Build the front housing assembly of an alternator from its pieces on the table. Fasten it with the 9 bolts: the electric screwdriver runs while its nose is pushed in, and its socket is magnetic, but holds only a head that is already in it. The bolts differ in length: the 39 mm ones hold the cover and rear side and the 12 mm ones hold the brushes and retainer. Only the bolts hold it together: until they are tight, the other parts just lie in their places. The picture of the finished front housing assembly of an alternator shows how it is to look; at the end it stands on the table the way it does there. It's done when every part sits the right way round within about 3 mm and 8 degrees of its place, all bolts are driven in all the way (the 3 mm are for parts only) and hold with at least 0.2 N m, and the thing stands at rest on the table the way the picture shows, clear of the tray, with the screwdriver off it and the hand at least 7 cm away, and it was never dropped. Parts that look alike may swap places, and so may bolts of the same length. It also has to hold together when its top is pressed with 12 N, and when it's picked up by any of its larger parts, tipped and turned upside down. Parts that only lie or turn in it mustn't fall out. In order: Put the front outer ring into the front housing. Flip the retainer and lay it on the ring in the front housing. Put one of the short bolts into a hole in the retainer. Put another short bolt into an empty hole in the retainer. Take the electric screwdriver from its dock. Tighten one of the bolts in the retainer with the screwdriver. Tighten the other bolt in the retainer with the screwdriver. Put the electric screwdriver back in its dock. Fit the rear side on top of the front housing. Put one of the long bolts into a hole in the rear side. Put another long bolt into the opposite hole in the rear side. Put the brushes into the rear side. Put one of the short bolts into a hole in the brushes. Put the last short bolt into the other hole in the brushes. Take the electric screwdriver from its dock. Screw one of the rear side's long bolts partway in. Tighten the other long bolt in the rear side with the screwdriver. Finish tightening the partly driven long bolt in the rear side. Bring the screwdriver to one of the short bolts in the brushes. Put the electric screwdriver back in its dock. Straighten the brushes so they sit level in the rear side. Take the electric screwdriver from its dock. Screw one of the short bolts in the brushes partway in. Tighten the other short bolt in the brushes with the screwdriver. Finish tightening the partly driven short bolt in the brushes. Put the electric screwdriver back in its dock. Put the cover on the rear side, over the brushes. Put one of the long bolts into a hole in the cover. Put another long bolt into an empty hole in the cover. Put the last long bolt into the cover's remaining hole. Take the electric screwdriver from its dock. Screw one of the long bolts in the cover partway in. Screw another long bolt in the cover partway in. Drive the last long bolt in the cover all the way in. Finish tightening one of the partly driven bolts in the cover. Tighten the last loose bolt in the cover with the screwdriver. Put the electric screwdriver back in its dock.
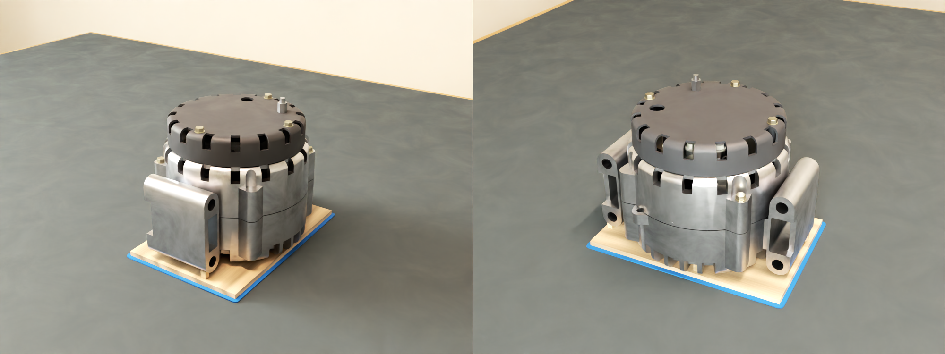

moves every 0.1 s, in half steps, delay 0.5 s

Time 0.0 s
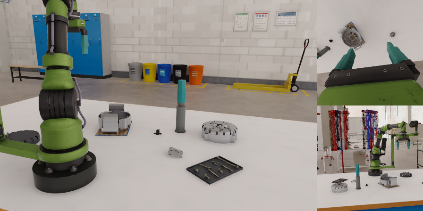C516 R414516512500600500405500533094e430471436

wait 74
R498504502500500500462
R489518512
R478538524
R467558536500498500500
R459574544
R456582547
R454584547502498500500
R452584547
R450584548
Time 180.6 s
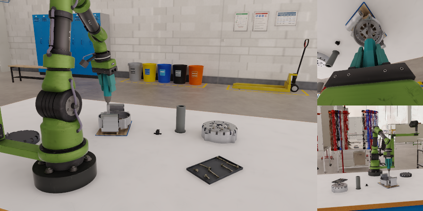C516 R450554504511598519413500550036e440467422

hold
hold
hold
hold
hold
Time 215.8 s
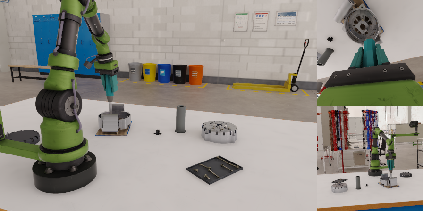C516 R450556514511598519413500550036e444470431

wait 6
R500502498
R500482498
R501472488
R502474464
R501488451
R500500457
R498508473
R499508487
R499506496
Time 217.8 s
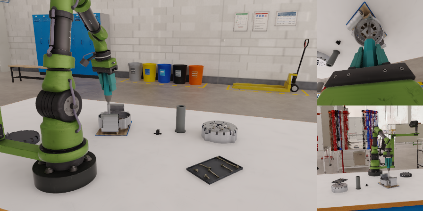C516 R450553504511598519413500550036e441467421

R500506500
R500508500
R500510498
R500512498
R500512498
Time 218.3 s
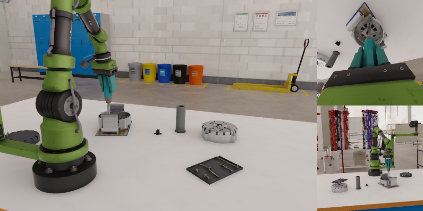C516 R450555504511598519413500550036e441467422

hold
hold
hold
hold
hold
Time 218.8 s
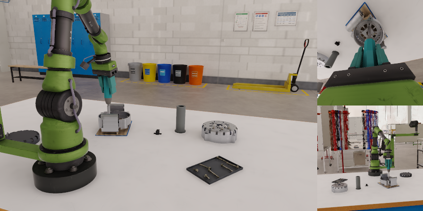C516 R450556504511598519413500549036e441467422

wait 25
R500506500
R500496500
R500484500
R500472500
R504458501
R521448499500504500500
R544444498500508500500
R571456496498514500500
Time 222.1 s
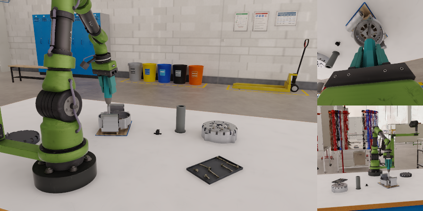C516 R450555504511598518413500550036e441467422

R592470494498518500500
R602478495500520500500
R601478496500520500500
R603476497500520500500
R605476497500520500500
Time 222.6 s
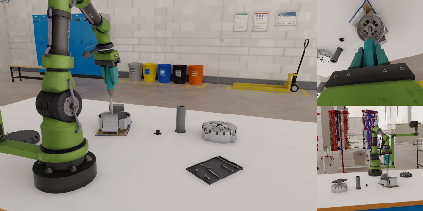C516 R455544503511598518415500552036e440466419

R603474497500518498500
R602472495498518498500
R602472493498520500500
R603476491500520500500
R600478492500518498500
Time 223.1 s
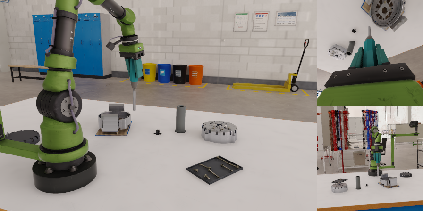C516 R482538502514598515426500567036e445467423

R594480495500518498500
R577494495500516498500
R556512496500510500500
R531530499500506500500
R510542502
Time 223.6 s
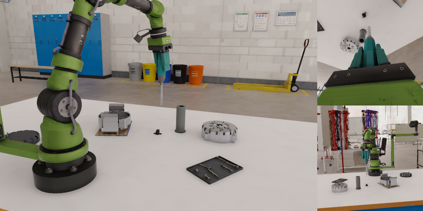C516 R510531500516598511439501579036e456472431

R500552502
R498560502
R500566500
R500568500
R498564500e512506501
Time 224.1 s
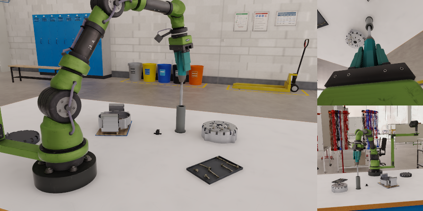C516 R528532499518598509449501586036e466477437

R498552500
R500534498
R498520500
R500514498
R500510498
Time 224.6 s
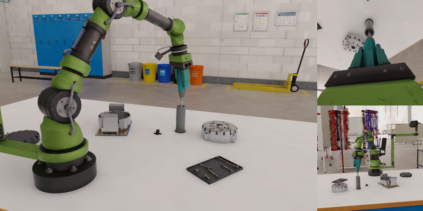C516 R529549500518598509449502586036e467478438

R500504498
hold
hold
hold
hold
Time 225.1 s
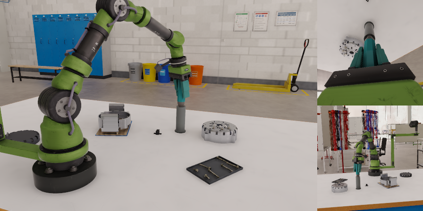C516 R528559499518598509449501586036e469480438

R500504500500500500518
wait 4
R500500500
R498492500
R495470497
R489448493
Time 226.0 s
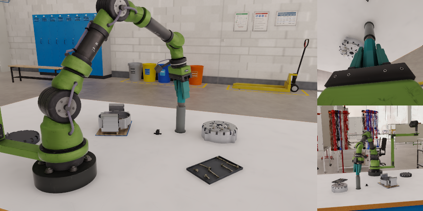C516 R528560499518598509449501586044e469480438

R483432492
R474428488
R458436476
R449450470
R457466474
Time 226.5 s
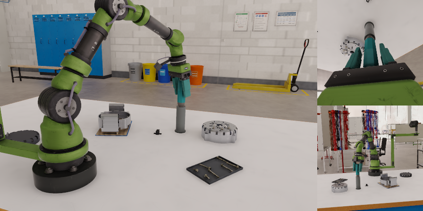C516 R528556499518598509449501586054e468479438

R471480483
R485492493
hold
hold
hold
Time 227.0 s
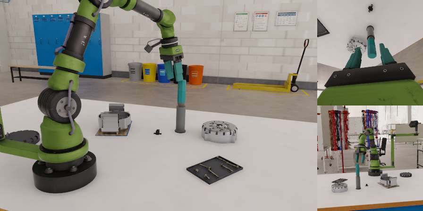C516 R518539493518598510449501586054e459472430

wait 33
R504494499500500500503
R516478493502502502500
R534466485503506507500
R552462479504510509500
R567468474506512512500
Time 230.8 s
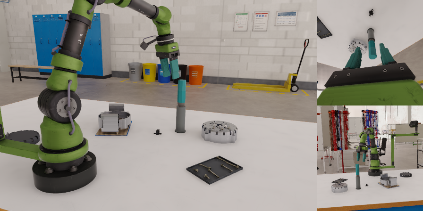C516 R515537492518598509449501586054e456470427

R581492469507514514500
R585520468509514514500
R582540472509514512500
R580550473508514512500
R574562474508514510500
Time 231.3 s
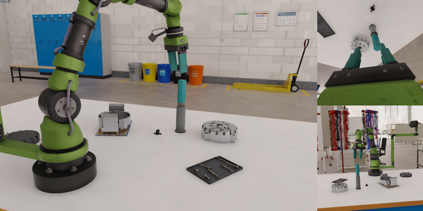C516 R524530488513599511454497589057e459472428

R567570474508512508500
R561576477508512508500
R555578482506510508500
R549582483507510506500
R545584484507508506500
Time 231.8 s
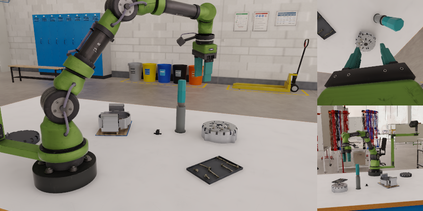C516 R546538480502599517467485593057e476480431

R538582486505508505500
R531572489503506503500
R522556493504504501500
R513538495502504500500
R506518499
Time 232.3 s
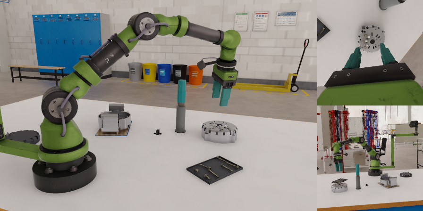C516 R561560474497597524478476595057e491493431

hold
R500500500
hold
hold
hold
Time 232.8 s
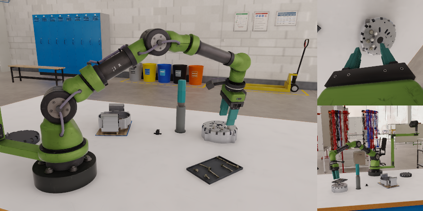C516 R568575472495596527483473595057e499503430

hold
R500502500
R498520498
R495540497500502500500
R494544501
R497538503
R499528504
R499516504
R499510504
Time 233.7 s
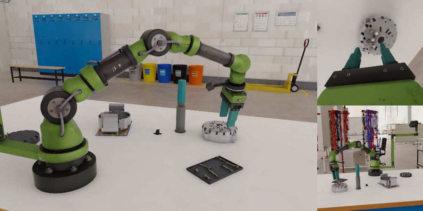C516 R568577472496596527483473595057e500504430

R499510504
hold
R500506502
R500506502500500500493
hold
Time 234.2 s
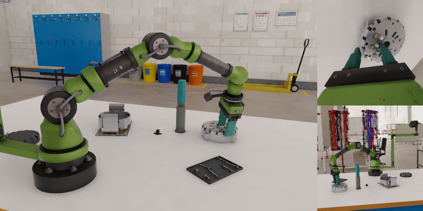C516 R567586473496596527484473595057e501506431

hold
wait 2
R498506498498500502493
hold
R498506500500500500500
hold
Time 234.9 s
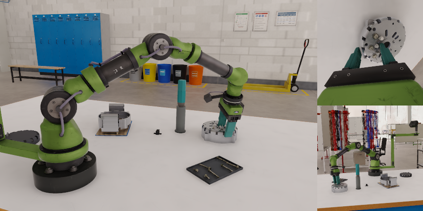C516 R567587473496596527484472595056e501506431

R498506500500500500493
hold
hold
hold
hold
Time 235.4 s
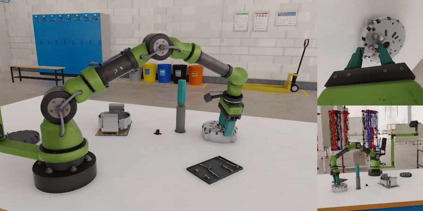C516 R567587473496596527484473595048e501506431

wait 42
R498500500
R498490500
R498472500
R502454500
R504436501
R502428500
R500422502
R498420500
R498418500
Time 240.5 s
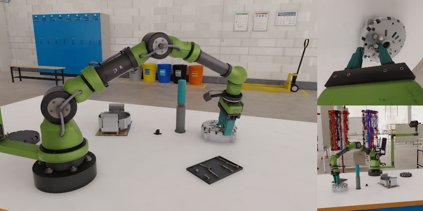C516 R567585473496596526484474595048e500505431

R500420500
R502422500
R502422498
R498424502502502500500
R490424506
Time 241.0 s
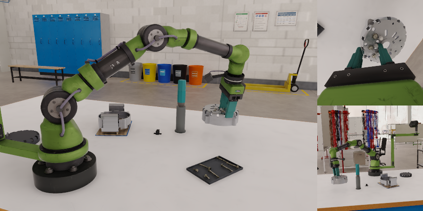C516 R567566473496596526484473595048e497500430

R481426510502506500500
R474430515502512500500
R465436521502516500500
R458440521502518500500
R451450524502520500500
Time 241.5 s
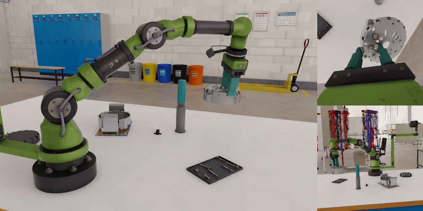C516 R566545473496596526485473595048e496499430

R445462526504524501500
R436476530504524501500
R433488532502526500500e433448489
R431496531502528500500
R430498529502528500500
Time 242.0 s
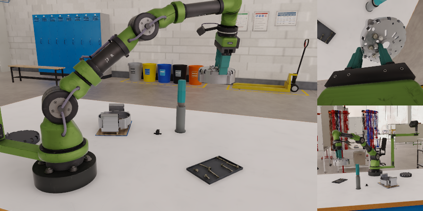C516 R558527477499596527496473596047e490492432

R430498527502528500500
R431496525502528500500
R431496523502528500500
R430496521502528500500
R428498518502528500500
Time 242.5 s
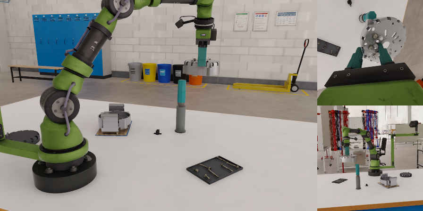C516 R541523485506596527520472594047e472478430

R429498516502528500500
R429496515502530500500
R429496515502530500500
R427498514502530500500
R425498514502528500500
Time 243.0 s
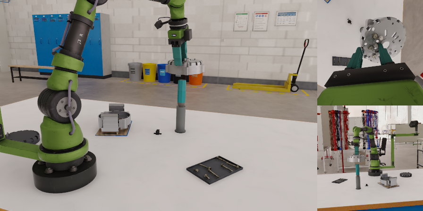C516 R522523492513596524544472585047e456470427

R424496511502528500500
R424496509500530500500
R424502507500532500500
R427512506502530500500
R434526503502528498500
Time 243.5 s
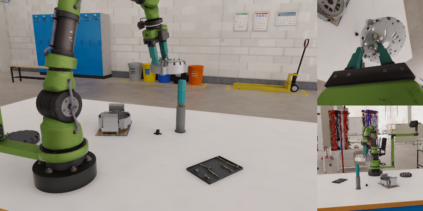C516 R502523496519596520567472569047e446467421

R444540504500526498500
R456554504500520500500
R467564503500514500500
R482570500
R492570498
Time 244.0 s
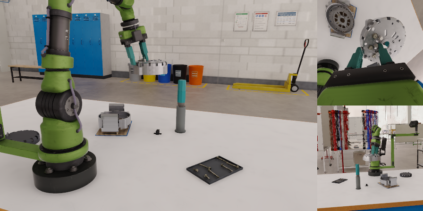C516 R482524498523596514584473548048e441466417

R497566497
R497562497
R498552500
R500542500
R500528500
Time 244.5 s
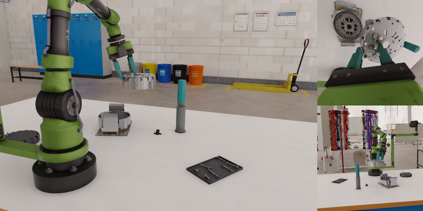C516 R471540499525596510590473534047e440466419

R502520500500502498492
R500518500498502500493
hold
R500494500502500500500
hold
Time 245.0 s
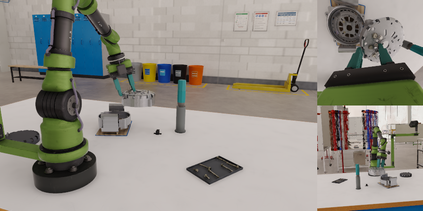C516 R470557498525596510590473534047e441467424

R500498500500500500493
hold
R500500500500500500493
hold
R500500500500500500493
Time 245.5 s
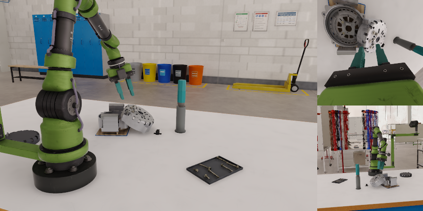C516 R470559499526596510590472533034e441468426

hold
R500500500500500500495
hold
R500500500500500500497
hold
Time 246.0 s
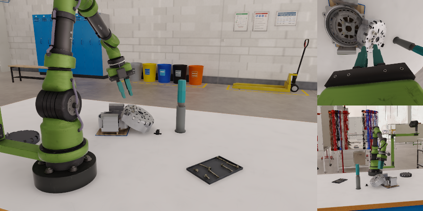C516 R470559499526596510590472533020e441468425

hold
hold
hold
hold
hold
